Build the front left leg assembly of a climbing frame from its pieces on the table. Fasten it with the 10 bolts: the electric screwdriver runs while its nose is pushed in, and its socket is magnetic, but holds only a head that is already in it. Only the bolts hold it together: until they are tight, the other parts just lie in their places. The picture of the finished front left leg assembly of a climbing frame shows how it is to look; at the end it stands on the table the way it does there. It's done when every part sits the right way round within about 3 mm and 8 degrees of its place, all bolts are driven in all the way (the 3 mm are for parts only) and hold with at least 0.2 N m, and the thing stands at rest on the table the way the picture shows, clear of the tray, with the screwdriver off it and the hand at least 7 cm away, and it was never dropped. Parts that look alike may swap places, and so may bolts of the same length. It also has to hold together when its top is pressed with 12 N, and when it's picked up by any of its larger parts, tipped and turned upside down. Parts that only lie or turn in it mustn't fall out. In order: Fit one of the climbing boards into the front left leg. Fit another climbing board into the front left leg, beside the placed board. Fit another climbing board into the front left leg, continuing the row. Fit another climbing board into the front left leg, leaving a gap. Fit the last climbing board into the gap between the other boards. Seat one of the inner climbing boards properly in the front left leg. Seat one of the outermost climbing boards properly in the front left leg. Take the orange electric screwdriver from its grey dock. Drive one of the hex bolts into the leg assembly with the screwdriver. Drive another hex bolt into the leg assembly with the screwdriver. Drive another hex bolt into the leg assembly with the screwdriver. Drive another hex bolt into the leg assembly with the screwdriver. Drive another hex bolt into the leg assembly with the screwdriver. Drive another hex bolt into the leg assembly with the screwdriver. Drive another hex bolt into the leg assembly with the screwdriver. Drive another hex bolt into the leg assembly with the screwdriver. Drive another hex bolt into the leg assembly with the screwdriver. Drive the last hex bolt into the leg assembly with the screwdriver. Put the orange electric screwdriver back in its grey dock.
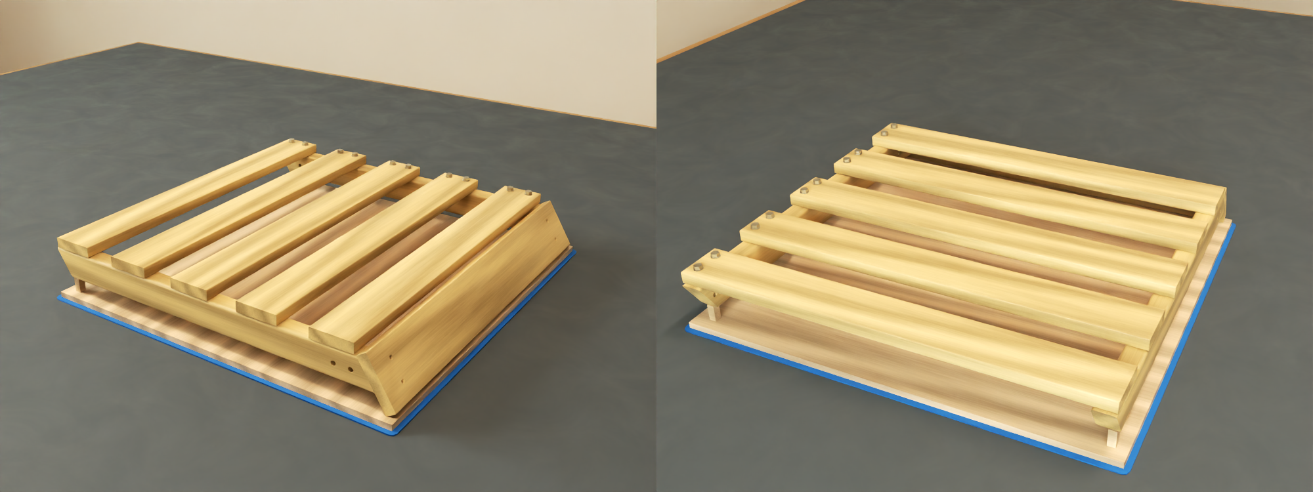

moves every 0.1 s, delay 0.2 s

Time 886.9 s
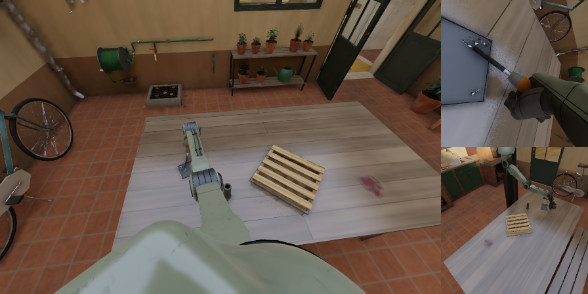C550 R464704423548581534413538531000t544576623i527549577m507548577r486545571e489630316 E550550

hold
hold
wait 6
Rm500505496r501501497
hold
hold
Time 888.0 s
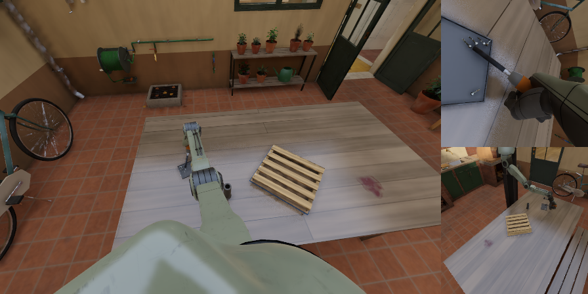C550 R464704423547582533413538530000t544576623i527549577m507548577r487545571e489629316 E550550

hold
hold
Rr500502498
hold
Ri501507493m501506497r499502498
hold
hold
Rm500506497
hold
hold
hold
Rm499506497
hold
hold
Rm500505496
hold
hold
hold
Rr500501498
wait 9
Rm500506497r501501498
hold
Ri500507493
hold
R500501499
R500502497
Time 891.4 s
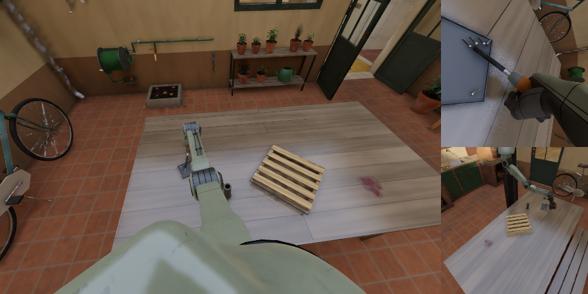C550 R464704423547582533413538530000t544576623i527550577m507548577r487545571e489629316 E550550

R500502495r499501498
R499501494
R499500492i501507493
R499499489
R499499487
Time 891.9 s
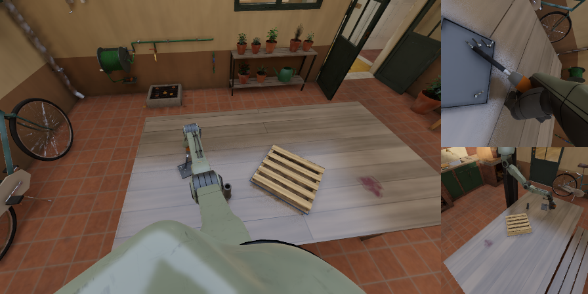C550 R464706420547582533413538530000t544576623i527550577m507548577r486545571e490633314 E550550

R500500486
R499499487
R499499488r500502498
R499500491
R499500494
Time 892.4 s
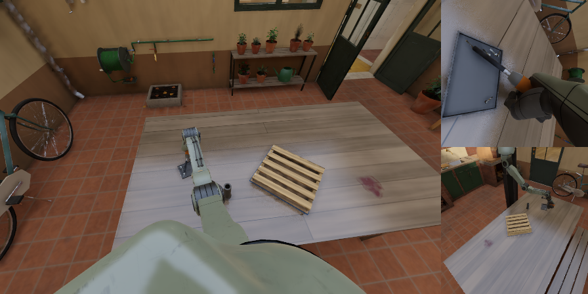C550 R464706414547582534412538530000t544576623i527549577m507548577r486545571e491639308 E550550

R499501496
R500502497m500505496
R500501498
hold
R500500498
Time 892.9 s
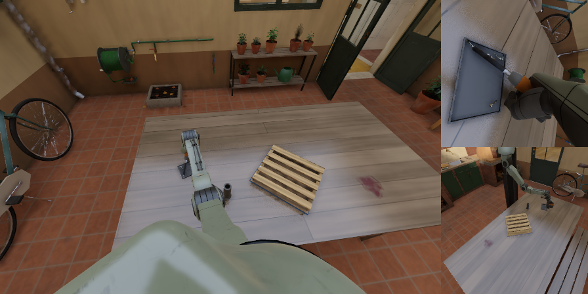C550 R463707411547582533413538530000t544576623i527549577m507548577r487545571e491642305 E550550

R500500497
Rr500501497
hold
R500500497
R500499497
R499498497
R499497497
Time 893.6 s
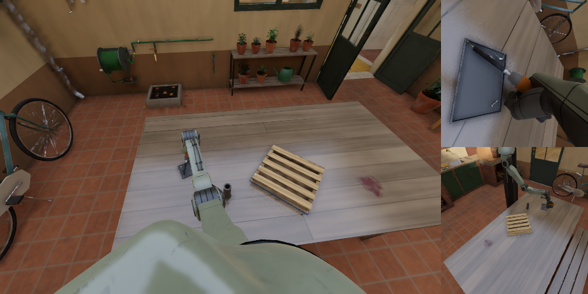C550 R464706411547582533413538531000t544576623i527549577m507548577r487545570e491642304 E550550

R499497497
R499497497
R499497497
R499497498m499506497r500502498
R500497499
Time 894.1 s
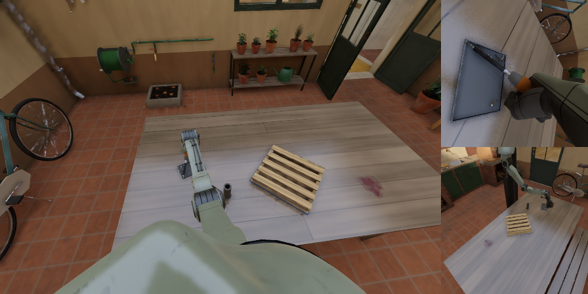C550 R464705410547582533413538531000t544576623i527550577m507548577r487545570e491643303 E550550

R500496502
R501493505r500501498
R501491507
R501491507
R501493505m500505496
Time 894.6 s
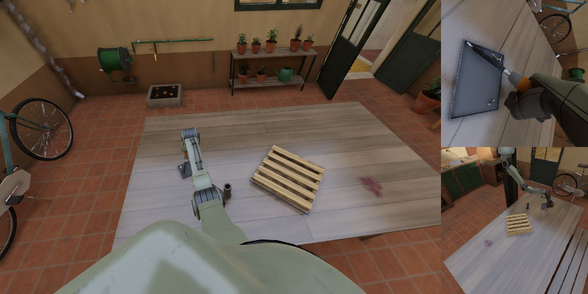C550 R464703412547582533413538530000t544576623i527549577m506548577r487545571e491641305 E550550

hold
hold
hold
hold
Rm501506497
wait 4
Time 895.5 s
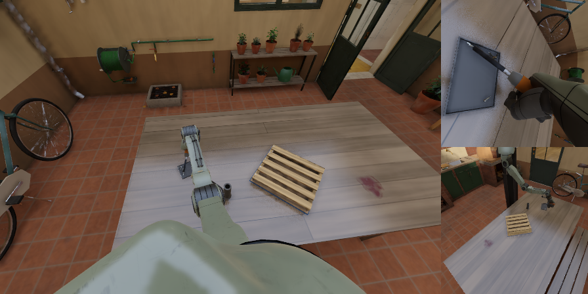C550 R464701413547582533413538530000t544576623i527550577m508548577r487545571e491640307 E550550

hold
Rm499505497
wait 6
Rm500505496
hold
hold
hold
hold
Ri501507493m500506497
Rr500502499
hold
hold
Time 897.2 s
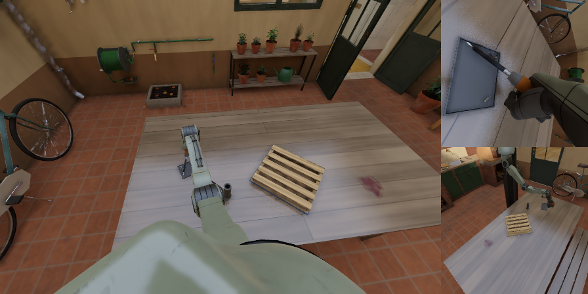C550 R464701413547582533413538530000t544576623i527549577m507548577r487545571e491640307 E550550

hold
Rr500501498
hold
hold
hold
Rr500501497
Rm500505496
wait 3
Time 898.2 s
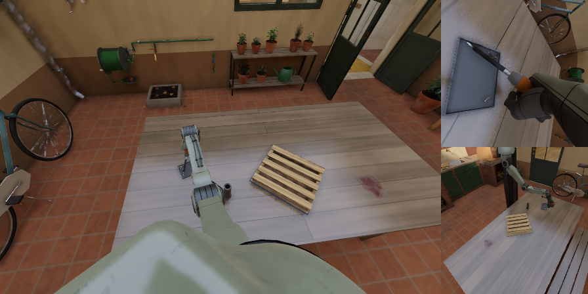C550 R464701413547582533413538530000t544576623i527549577m507548577r487545571e491640307 E550550

hold
hold
hold
hold
Rr499502498
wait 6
Rm500506497r500502498
hold
hold
hold
Rr501501498
hold
hold
hold
hold
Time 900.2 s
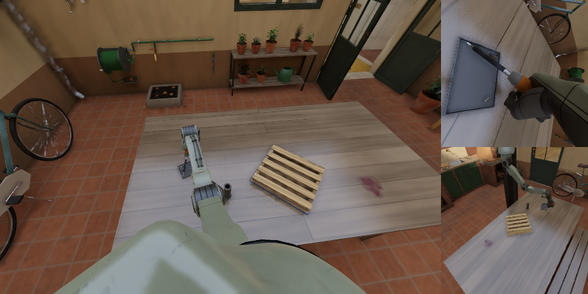C550 R464701413547582533413538530000t544576623i527549577m507548577r487545571e491640307 E550550

hold
Rr499501498
hold
R503497498500500500500
R508495497501500500500
R516492494503499500500m500505496
R525488491505499500500
R534484487506499500500
R540481486507499500500
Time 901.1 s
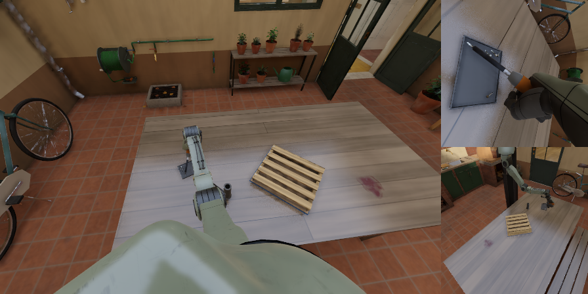C550 R468700412547581536413538531000t544576623i527549577m507548577r486545571e493643303 E550550

R543480485508499500500
R545480484508500499500
R545480482508500499500
R544481482508499499500i500507492
R544482482508499499500
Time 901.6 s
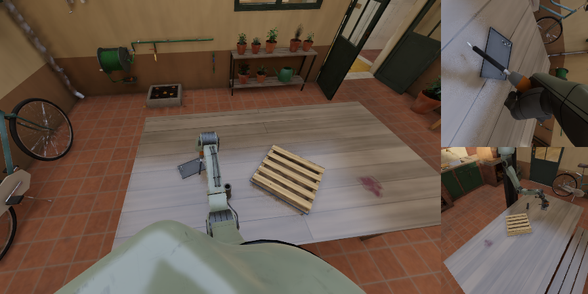C550 R491688404546574549412532534000t544576623i527549577m507548577r486545571e506657285 E550550

R545482483508500499500r501502497
R545483483508500499500
R545484484508499499500
R546484483508499499500i501507493
R546484481508500499500
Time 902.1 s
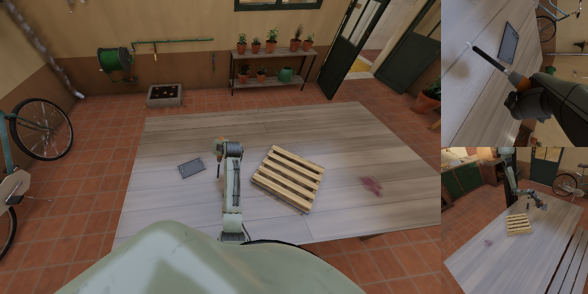C550 R516678395546564562411527537000t544576623i527549577m507548577r487545570e514663271 E550550

R545485479508500499500
R544486479508499499500m499506497r499501498
R545487480508499499500
R546488481509500499500
R546488482509500499500
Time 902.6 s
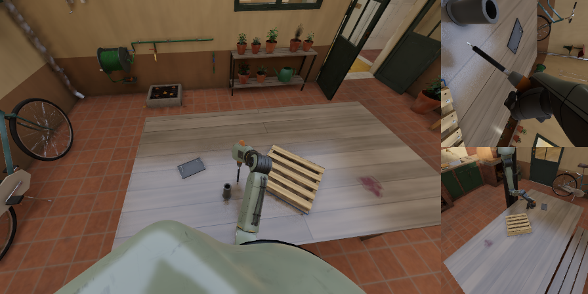C550 R540669385545552573411522539000t544576623i527549577m507548577r487545570e519666259 E550550

R546487481508499499500m500506497
R546487481508499500500
R546489480508500500500
R546491480508500499500r500502498
R545491481508499499500
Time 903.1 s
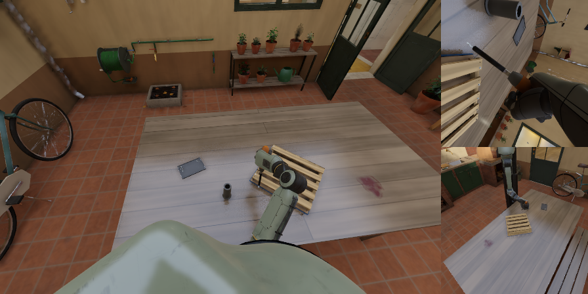C550 R563663376543540581410517540000t544576623i527549577m507548577r486545571e523666255 E550550

R544491481508499499500
R545490480508500499500
R545491479508500500500
R545491478508499500500m501506497
R544493479508499499500
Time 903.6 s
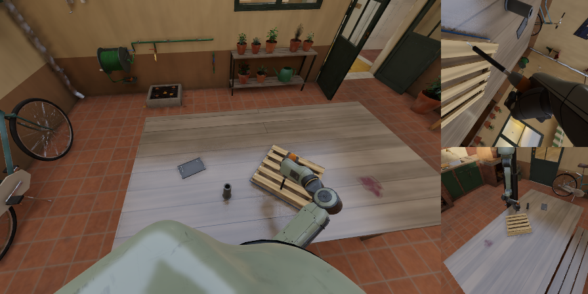C550 R588657365542525587409511540000t544576623i527549577m507548577r487545571e530666254 E550550

R543495481507500499500
R538498483506500500500
R529502486505500500500
R518505491503500500500
R508507496
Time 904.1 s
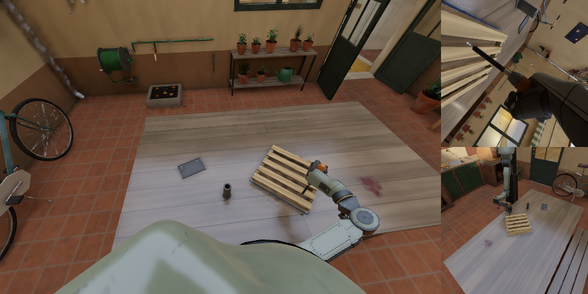C550 R613653354540509591408505539000t544576623i527549577m507548577r487545571e544662254 E550550

R503506499m499505496
Ri501507494
R500501500r500501498
hold
hold
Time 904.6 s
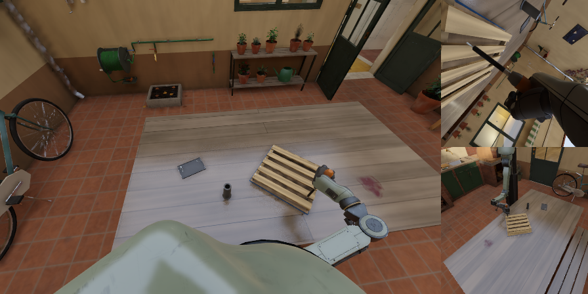C550 R617656352539507592408505539000t544576623i527549577m507548577r487545571e546661254 E550550

hold
hold
R500500499
hold
Rm500506497
hold
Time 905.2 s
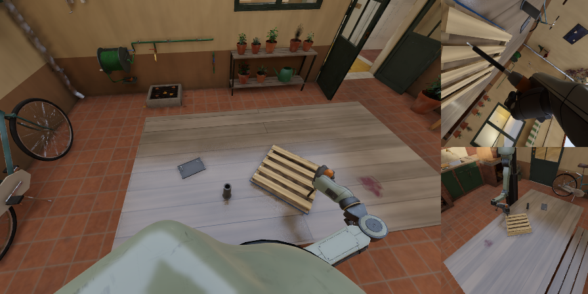C550 R617656352540508592408505539000t544576623i527549577m507548577r487545571e546661254 E550550

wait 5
Ri500507493
hold
hold
hold
Ri501507493m501505496
hold
hold
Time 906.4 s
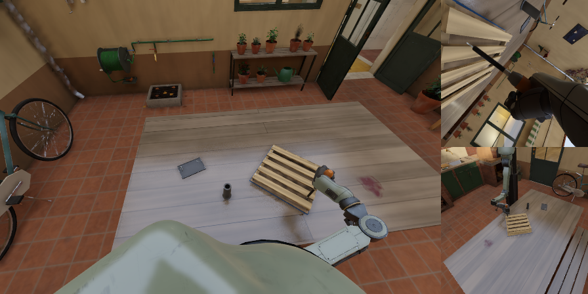C550 R617656352540508592408505539000t544576623i527549577m508548577r487545571e546661254 E550550

hold
hold
Rm500506496
hold
hold
Rm499506497r500502497
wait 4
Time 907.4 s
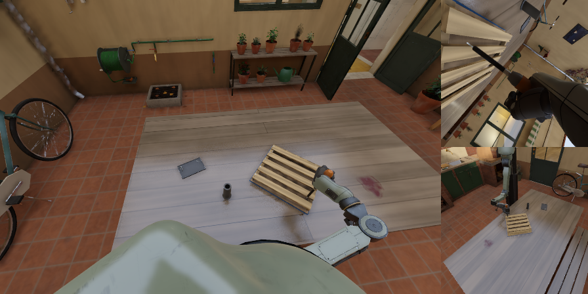C550 R617656352540508592408505539000t544576623i527549577m507548577r487545571e545661254 E550550

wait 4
R500501500
R500503499
R500505499m500505496
R500506499
R500507500r500501498
R500508500
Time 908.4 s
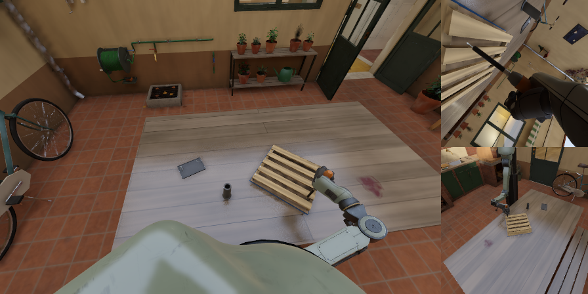C550 R617658352540508592408505539000t544576623i527549577m507548577r487545571e545662254 E550550

R499508500
R499508500
R499508500
R499507499
R499505498
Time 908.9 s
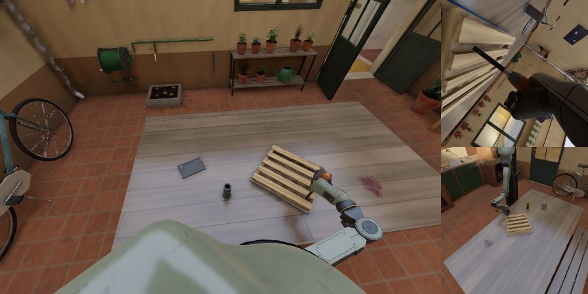C550 R617662352540507592408505539000t544576623i527549577m507548577r487545571e545662253 E550550

R498502498m500506497
R497500497i501507493
hold
R498500498r500502498
R498500497
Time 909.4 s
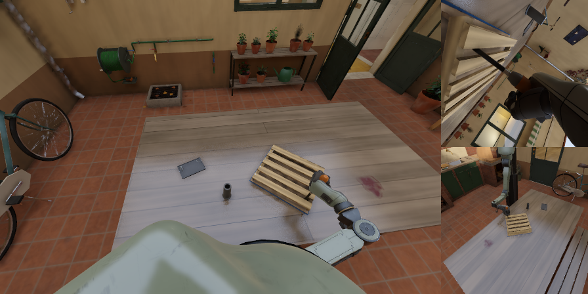C550 R616664351540507592408505539000t544576623i527549577m507548577r487545571e543662253 E550550

R498500496
R499500497
R500499500
R501497501
R501495502
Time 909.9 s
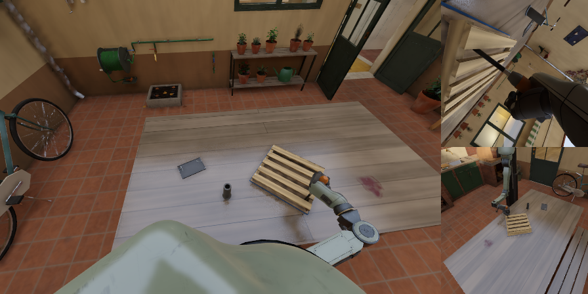C550 R615665350540506592408505539000t544576623i527549577m507548577r487545571e543662252 E550550

R501492501
R500488500
R500486500
R500487500
R500488500
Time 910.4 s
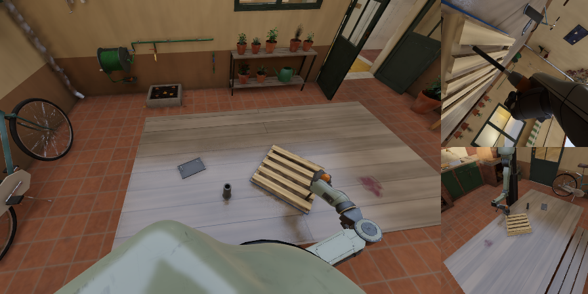C550 R616661351540508592408505539000t544576623i527549577m507548577r487545571e544662253 E550550

R500491500
R500494500
hold
hold
R500500500500500500500r499502498
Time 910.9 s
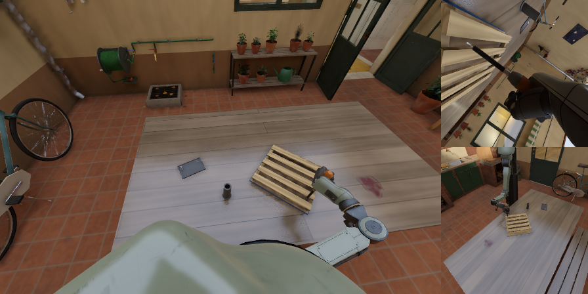C550 R616656351540508591408505539000t544576623i527549577m507548577r487545571e545662253 E550550

hold
hold
Rm500505496
R499499500
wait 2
Rr500501497
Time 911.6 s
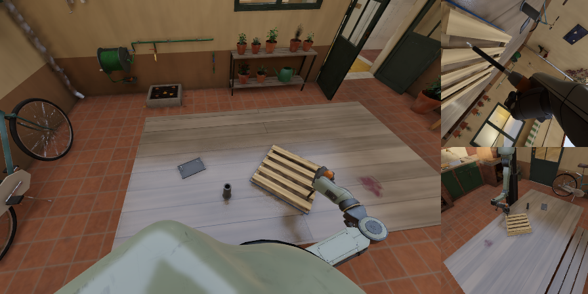C550 R616656351540507592408505539000t544576623i527549577m507548577r486545571e544662253 E550550

hold
hold
hold
hold
Rm500506497r501502498
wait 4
Rr499502498
hold
hold
Ri500507493
hold
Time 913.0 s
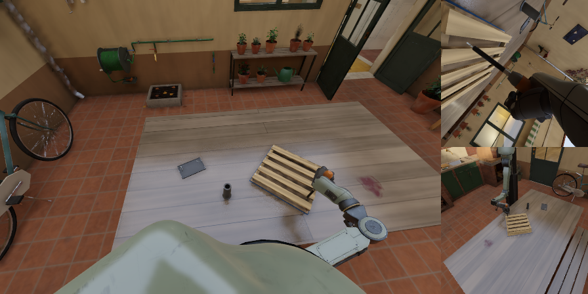C550 R616656351540507592408505539000t544576623i527549577m507548577r486545571e544662253 E550550

hold
hold
hold
hold
Rr500501498
hold
hold
hold
Ri501507493
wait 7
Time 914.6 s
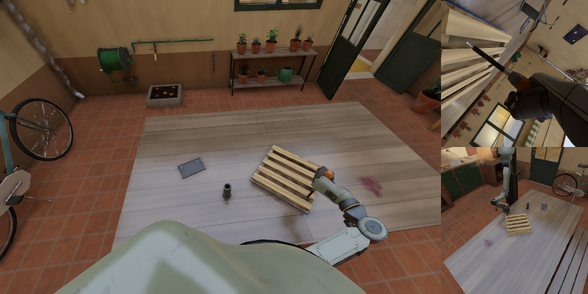C550 R616656351540507592408505539000t544576623i527549577m507548577r487545571e544662253 E550550

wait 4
Rr500501497
R500498500
R499497500m500505496
R494494503499503500500i501507494
R485492507499507500500
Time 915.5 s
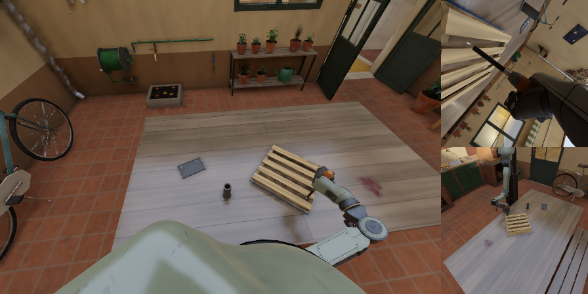C550 R616656351540507592408505539000t544576623i527549577m507548577r487545570e544662253 E550550

R475490510500511500500
R465488514500516500500
R461488515500519500500
R462490513501518500500r500502498
R465493512501516500500m499506497
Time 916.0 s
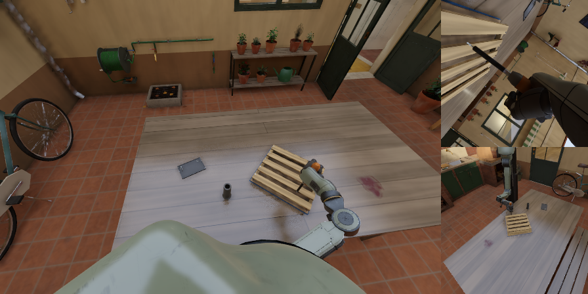C550 R603651357561507579420506560000t544576623i527549577m507548577r487545570e525667248 E550550

R470495510500514500500
R476497507500511499500
R481499506501508499500
R483501506501507500500
R483501506500507501500m500506496
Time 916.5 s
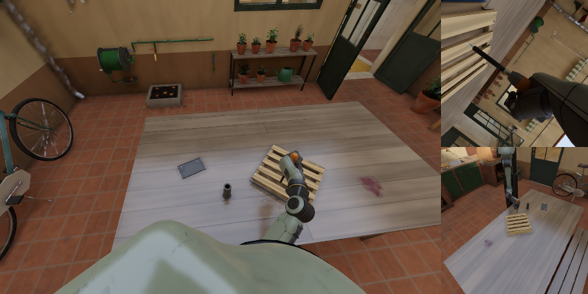C550 R590648361577506563437506577000t544576623i527549577m507548577r487545571e513668241 E550550

R483500505500507500500i501507493
R483500505500507500500
R484501505500507501500
R485501505500506501500
R486502504500506500500
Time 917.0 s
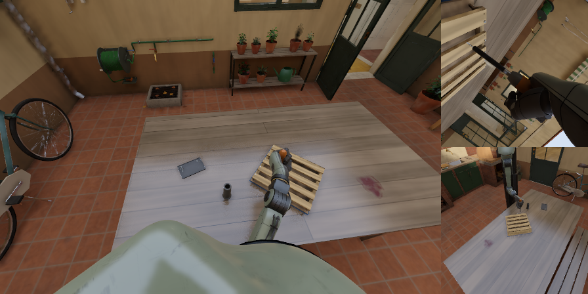C550 R581649364586505550450506586000t544576623i527549577m507548577r487545571e510668236 E550550

R486502504500506500500r500502498
R486501504500506501500
R486501505500506501500m501506497
R484502505500506500500
R483504506500507500500
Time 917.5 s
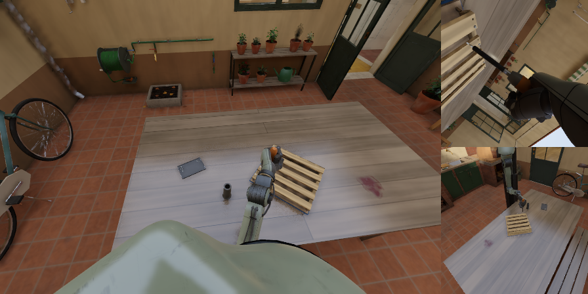C550 R574650366591504541459505591000t544576623i527549577m507548577r487545571e510668235 E550550

R483505506500508501500
R484505505500507501500i500507493
R487508504500505500500
R491510502500504500500m499506496
R496509501
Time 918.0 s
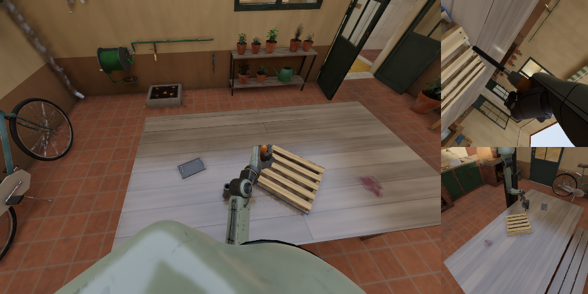C550 R565653368596503528472505596000t544576623i527549577m508548577r487545571e512668239 E550550

R500506500
R501504499
hold
hold
R500500500500500501500
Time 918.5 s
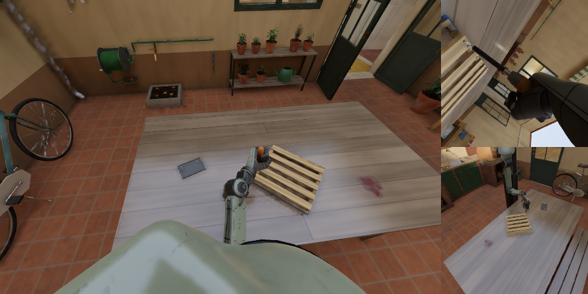C550 R564656368596503526474505596000t544576623i527549577m507548577r487545571e512668239 E550550

hold
Ri501507493
hold
hold
hold
hold
Rm501506496
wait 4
Rr499501497
Rm499506496
hold
hold
hold
Rr500502498
hold
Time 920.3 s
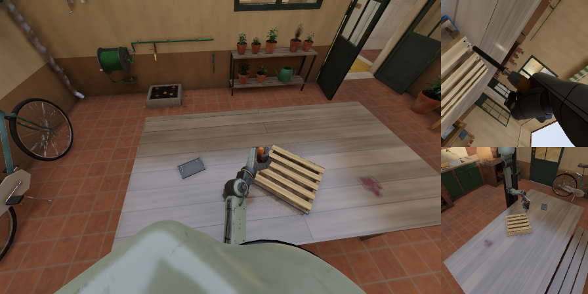C550 R564656368596503526474505596000t544576623i527549577m507548577r486545570e512668239 E550550

hold
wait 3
R501500500
R501501501m500506497
Rr500502498
R500501500
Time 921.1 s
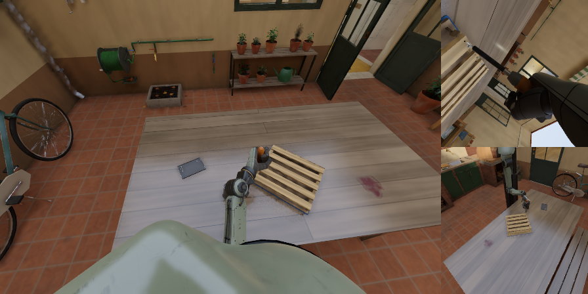C550 R564656368596503526474505596000t544576623i527549577m507548577r486545571e512668239 E550550

R500502499
R500502499
R500502499
R500501500
R500500501r501501498
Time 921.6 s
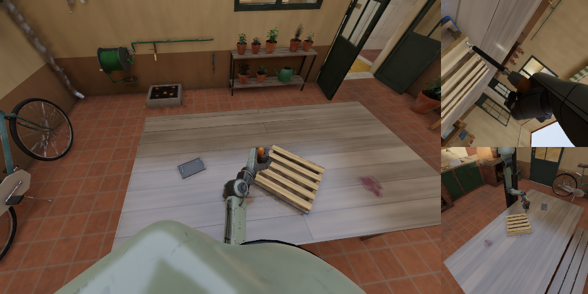C550 R565657368596503526474505596000t544576623i527549577m507548577r487545571e512668239 E550550

hold
R499500500
R499500499m501506496
R500499498
R501499498r499501498
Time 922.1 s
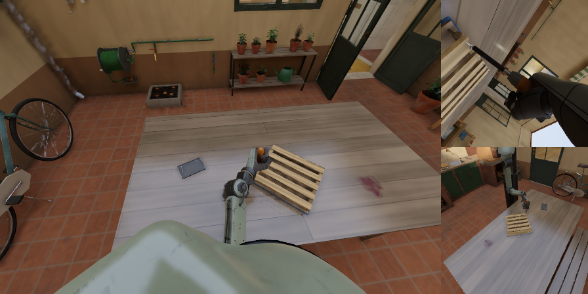C550 R564658369596503526474505596000t544576623i527549577m507548577r487545571e512668239 E550550

R502500499m500506496
R502500501
R502500502
R500500502
R498500501
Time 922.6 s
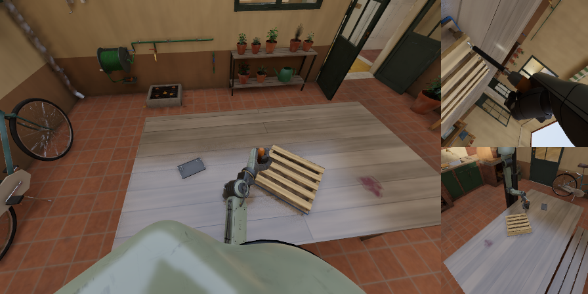C550 R565658368596503526474505596000t544576623i527549577m508548577r487545571e512668239 E550550

R498499500m499506496r500502497
R498500498
R499500497
R501500496
R503499498r500502498
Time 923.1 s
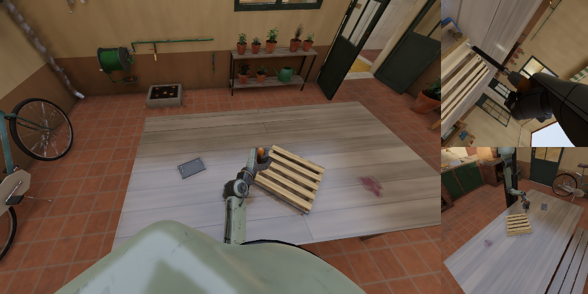C550 R564658368596503526474505596000t544576623i527549577m507548577r487545570e512668239 E550550

R503499500
R502499502m500506497
R499500501
R497501500
hold
